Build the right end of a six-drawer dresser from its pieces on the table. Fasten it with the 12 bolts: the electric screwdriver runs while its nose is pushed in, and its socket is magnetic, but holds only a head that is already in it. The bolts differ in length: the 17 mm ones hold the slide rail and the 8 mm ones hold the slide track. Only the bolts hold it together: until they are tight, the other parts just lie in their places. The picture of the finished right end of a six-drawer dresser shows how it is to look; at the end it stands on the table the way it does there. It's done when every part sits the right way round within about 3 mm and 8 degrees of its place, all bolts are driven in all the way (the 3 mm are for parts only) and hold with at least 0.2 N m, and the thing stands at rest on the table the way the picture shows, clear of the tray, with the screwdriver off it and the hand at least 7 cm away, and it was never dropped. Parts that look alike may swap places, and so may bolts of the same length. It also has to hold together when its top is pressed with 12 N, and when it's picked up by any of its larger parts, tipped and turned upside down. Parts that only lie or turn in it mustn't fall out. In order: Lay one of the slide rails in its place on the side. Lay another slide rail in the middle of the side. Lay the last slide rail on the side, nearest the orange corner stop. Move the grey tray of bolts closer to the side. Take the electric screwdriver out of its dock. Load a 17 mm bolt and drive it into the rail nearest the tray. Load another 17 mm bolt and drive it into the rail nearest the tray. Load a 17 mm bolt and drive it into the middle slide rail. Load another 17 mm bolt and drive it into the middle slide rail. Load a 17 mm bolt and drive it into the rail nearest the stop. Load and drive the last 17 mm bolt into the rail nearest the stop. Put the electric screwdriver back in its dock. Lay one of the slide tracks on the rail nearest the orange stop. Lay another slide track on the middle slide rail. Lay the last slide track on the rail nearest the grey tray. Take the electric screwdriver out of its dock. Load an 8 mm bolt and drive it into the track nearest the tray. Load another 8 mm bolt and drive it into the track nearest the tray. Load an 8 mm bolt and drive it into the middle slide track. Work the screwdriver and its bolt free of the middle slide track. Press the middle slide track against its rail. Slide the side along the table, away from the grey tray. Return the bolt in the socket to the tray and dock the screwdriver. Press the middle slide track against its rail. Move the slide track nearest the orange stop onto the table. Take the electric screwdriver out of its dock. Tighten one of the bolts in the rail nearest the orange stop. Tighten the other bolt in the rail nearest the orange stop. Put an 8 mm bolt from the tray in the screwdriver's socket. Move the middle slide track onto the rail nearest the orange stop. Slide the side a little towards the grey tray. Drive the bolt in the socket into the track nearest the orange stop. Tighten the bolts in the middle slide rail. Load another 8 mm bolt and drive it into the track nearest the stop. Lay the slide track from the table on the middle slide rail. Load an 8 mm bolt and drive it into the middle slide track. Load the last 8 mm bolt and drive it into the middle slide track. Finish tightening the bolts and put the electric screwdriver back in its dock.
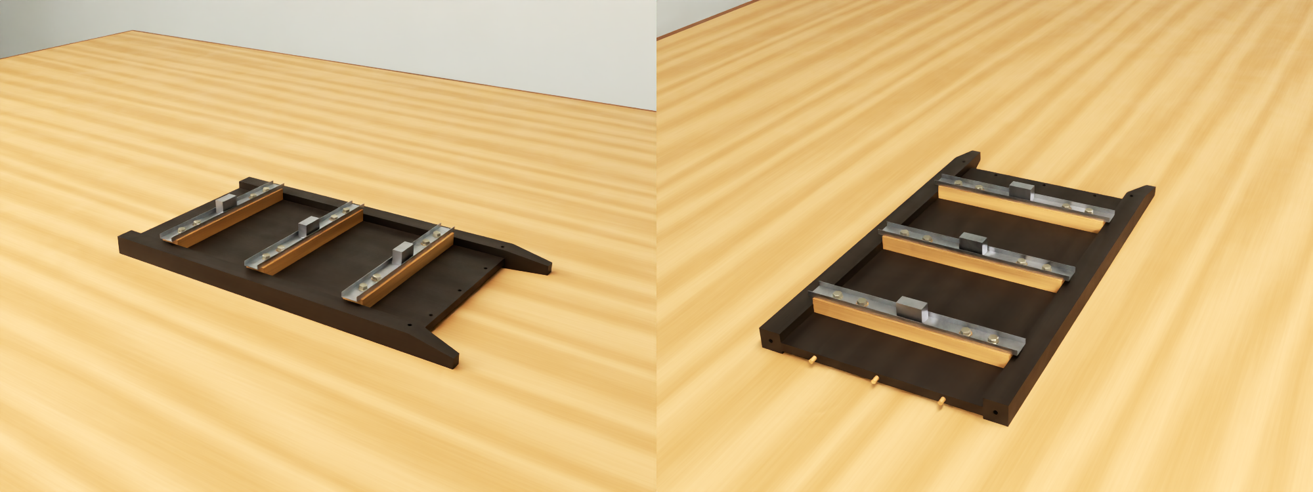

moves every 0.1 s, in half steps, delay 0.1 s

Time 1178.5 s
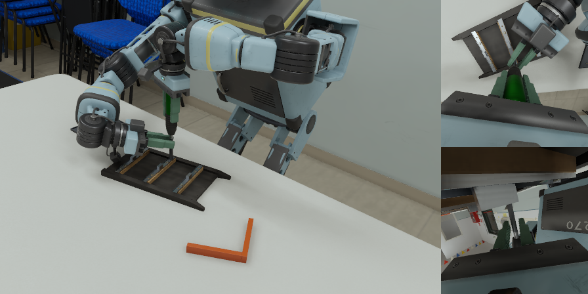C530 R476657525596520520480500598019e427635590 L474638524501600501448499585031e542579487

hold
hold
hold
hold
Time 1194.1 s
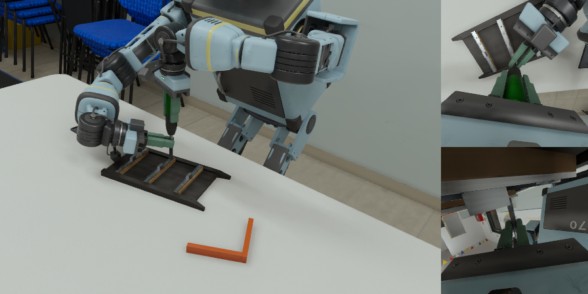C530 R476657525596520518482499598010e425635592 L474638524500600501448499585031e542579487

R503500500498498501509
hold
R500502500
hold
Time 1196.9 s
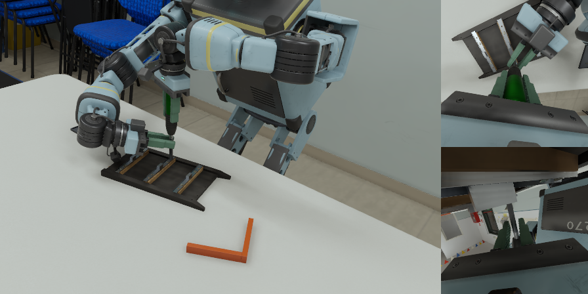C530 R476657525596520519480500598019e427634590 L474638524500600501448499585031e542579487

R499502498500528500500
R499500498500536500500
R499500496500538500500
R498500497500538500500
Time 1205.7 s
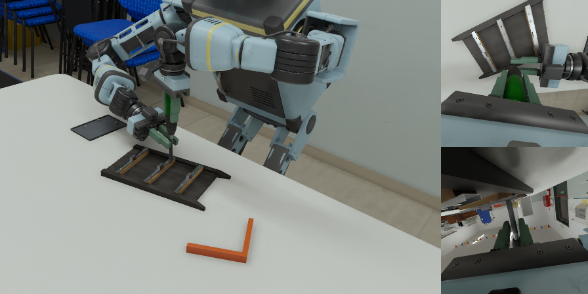C530 R476657523570521432570500572019e408638631 L474638524500600501448499585031e542579487

R502496499499528498500e462402464
R499494498499524498500e471404454
R494500499500522500500
R494506502501514502500e492458473
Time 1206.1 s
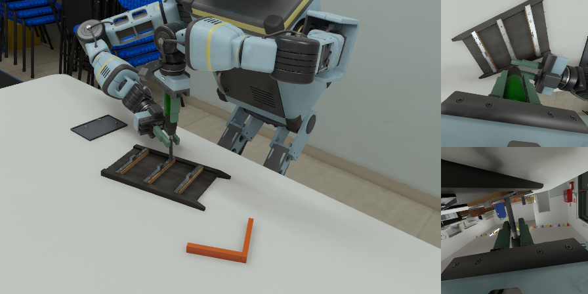C530 R476657523555520419583499556019e401621625 L474638523500600501448499585031e542579487

hold
hold
R499500498500500500481
hold
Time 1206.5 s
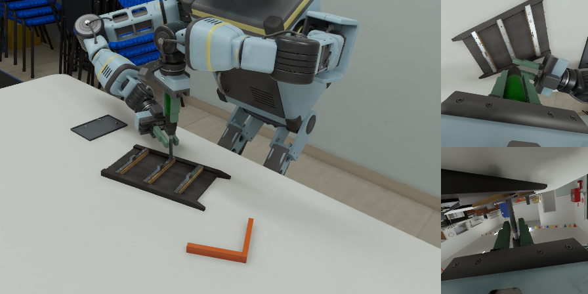C530 R475657523551521417585500553018e400615622 L474638524500600501448499585031e542579487

hold
hold
hold
hold
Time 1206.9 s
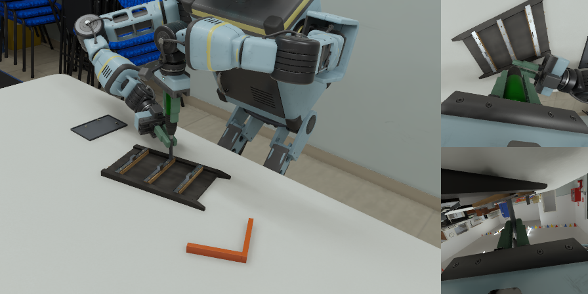C530 R475657523551521417585499552010e400616622 L474638524500600501448499585031e542579487

R503500500
R504498499498492501500
R506498501498484501500
R510498500498480501500
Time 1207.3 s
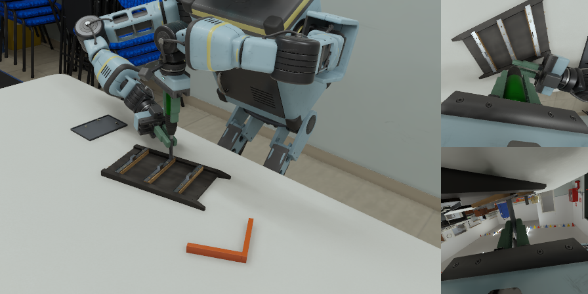C530 R475657523554521419583499555010e400617623 L474638524500600501448499585031e542579487

R506500501498482501500
R500500500500478503500e542600541
R498502501500472503500
R500500500497468502500
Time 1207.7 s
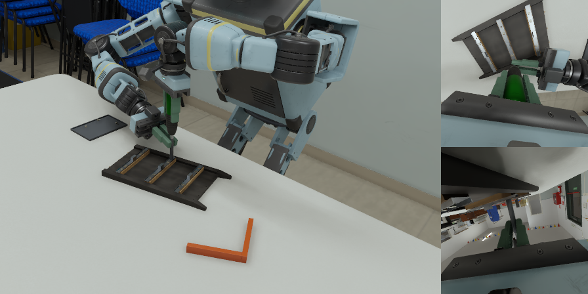C530 R476657523567522429573498568009e406634631 L474638524500600501448500585031e542579487

R500500500497466502500
R500500500497466502500
R501500502498466501500
R503500500498464501500
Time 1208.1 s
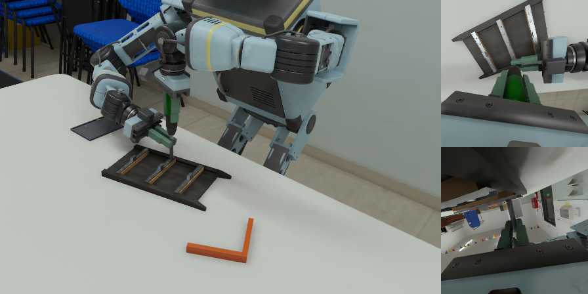C530 R476657523583521448553499585010e412642628 L474638524501600501448500585031e542579487

R503500500498464501500
R503500500497464502500
R503500500497464502500
R504500502497464502500
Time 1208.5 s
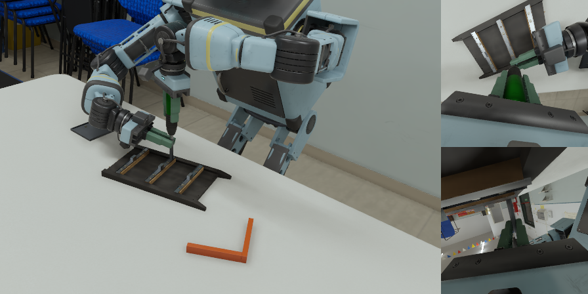C530 R476657524594520473528498596009e415641617 L474638524501600501448500585031e542579487

R504500502498466501500
R504500502498466501500
R502500503498464501500
R502500503497464500500
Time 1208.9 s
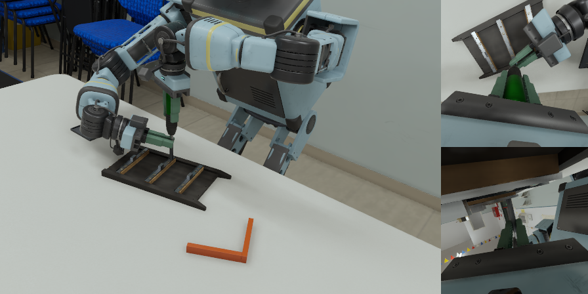C530 R476657524598520498502499600009e419639604 L474638524501600501448500585031e542579487

R502500503497464500500
R502500503497472500500
R503500500498486501515
R503500500498498501509
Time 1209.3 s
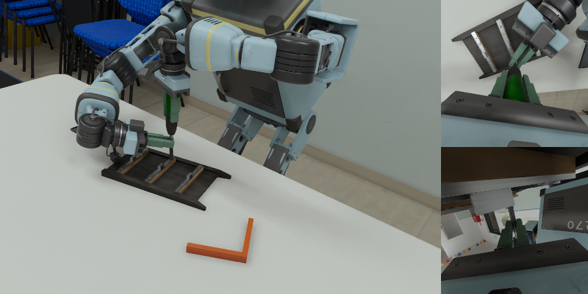C530 R476657525596520520480499598010e426634590 L474638524500600501448499585031e542579487

hold
hold
hold
hold
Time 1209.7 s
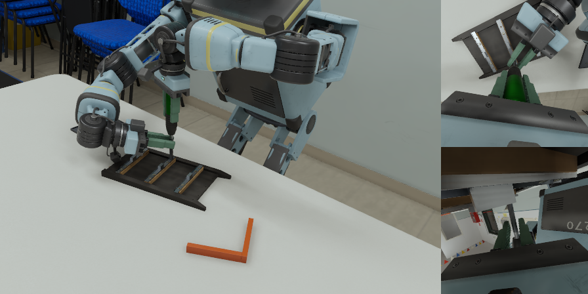C530 R476657525596520520480500598019e426634590 L474638524501600501448499585031e542579487

hold
hold
hold
hold
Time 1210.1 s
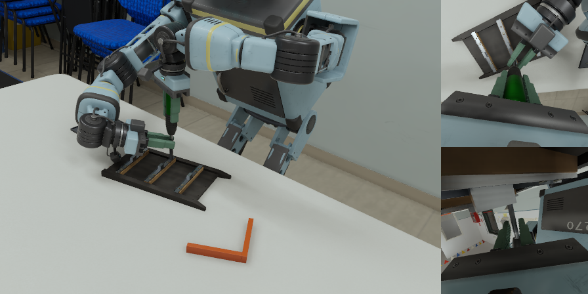C530 R476657525596520520480500598019e426634590 L474638524501600501448499585031e542579487

hold
hold
hold
hold
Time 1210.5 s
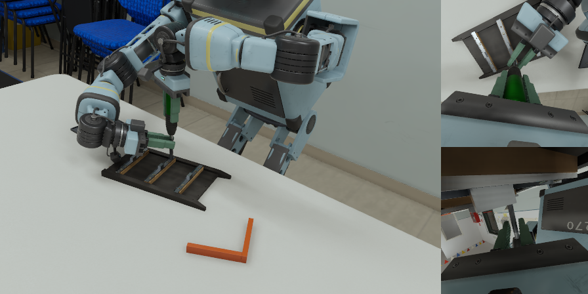C530 R476657525596520520480500598019e426634590 L474638524501600501448499585031e542579487

hold
hold
hold
hold
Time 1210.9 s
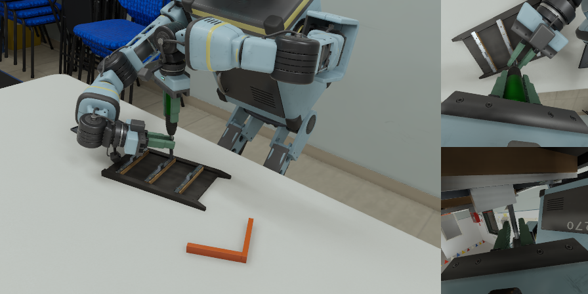C530 R476657525596520520480500598019e426634590 L474638524501600501448499585031e542579487

hold
hold
hold
hold
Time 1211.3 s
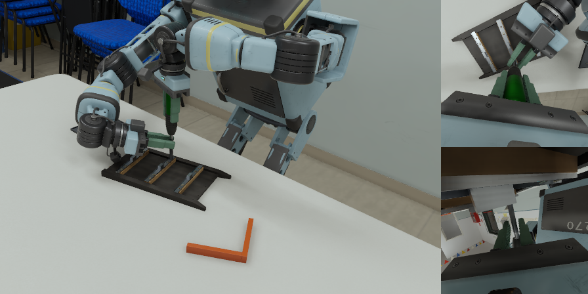C530 R476657525596520520480500598019e426634590 L474638524501600501448499585031e542579487

hold
hold
hold
hold
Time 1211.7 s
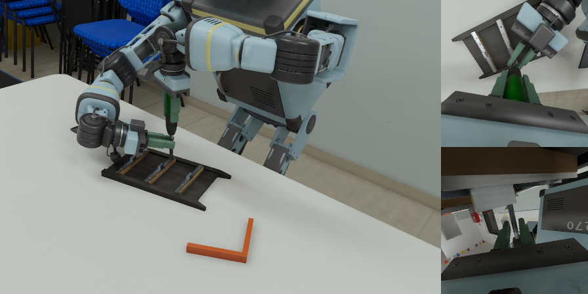C530 R476657525596520520480500598019e426634590 L474638524501600501448499585031e542579487

hold
hold
hold
hold
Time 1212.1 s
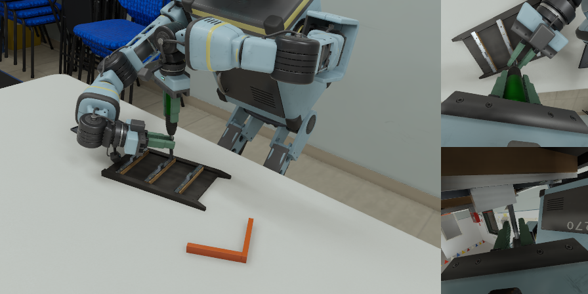C530 R476657525596520520480500598019e426634590 L474638524501600501448499585031e542579487

hold
hold
hold
hold
